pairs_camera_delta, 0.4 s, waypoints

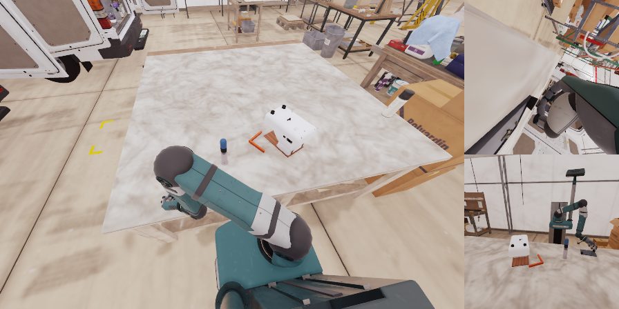R -326 203 805, -42 -45 78, -87 44 -21, 0, tips 18 41 106, 20 53 107, 7 45 63. Base. Camera 801, 0 -59 -80

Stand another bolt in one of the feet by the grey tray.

position x=+0 y=+2 z=+2 rotation rx=+0.0 ry=+0.1 rz=+0.0 thumb thumb_x=+0 thumb_y=+4 thumb_z=-2 index index_x=+0 index_y=-3 index_z=-1 middle middle_x=+0 middle_y=+0 middle_z=+0 | base forward=+0 left=+0 turn_left=+0.0
